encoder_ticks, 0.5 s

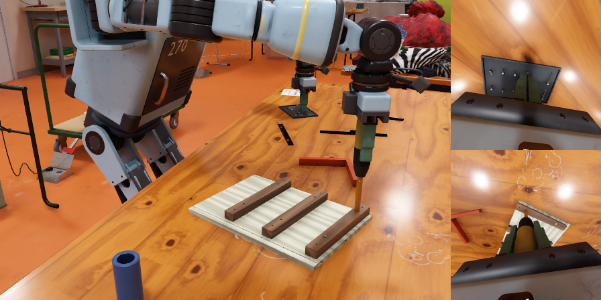R joints 117 30 -104 56 -81 80 4, 646 -295 158, 1 0 -100, 35 -94 0, 32. L joints 72 82 -79 118 -111 66 74, 345 423 16, 0 0 -100, 56 -83 1, 2. Torso joints 430. Base. Camera 730 -1104 471, -39 84 -37, 91 41 -2
3374,2394,865,2685,1126,2964,2097,32,2871,2984,1144,3392,790,2795,2887,2,430,0,0,2048

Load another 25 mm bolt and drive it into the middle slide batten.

3383,2378,859,2680,1120,2981,2107,0,2902,2979,1183,3427,831,2827,2799,0,430,0,0,2048
